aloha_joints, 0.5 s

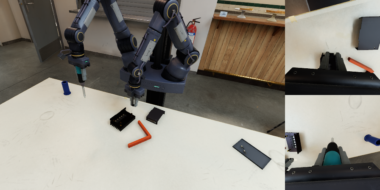R joints -3 17 -19 108 -18 50 6, 411 -327 982, 2 0 -100, -18 -98 -1, 33. L joints -48 56 -15 111 -7 27 28, 347 -33 839, 0 0 -100, 30 95 0, 18. Torso joints 542. Base. Camera 1037 223 1420, -78 -24 -57, -33 94 6
[-0.846, 0.981, -0.262, 1.935, -0.124, 0.465, 0.487, 0.16, -0.051, 0.297, -0.328, 1.886, -0.309, 0.881, 0.109, 0.30, 0.542, 0.000, 0.000, 0.000]

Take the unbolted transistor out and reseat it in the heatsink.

[-0.775, 1.104, -0.244, 1.734, -0.124, 0.534, 0.449, 0.13, -0.053, 0.294, -0.328, 1.885, -0.309, 0.885, 0.110, 0.00, 0.542, 0.000, 0.000, 0.000]
